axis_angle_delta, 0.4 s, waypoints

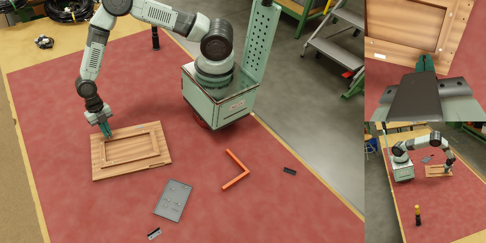R 468 -113 809, -4 30 -95, 99 12 0, 6. Camera 552 655 1690, -33 -57 -76, -86 51 -1

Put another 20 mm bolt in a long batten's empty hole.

position: 0.0 0.0 -0.3; gripper: 0.0
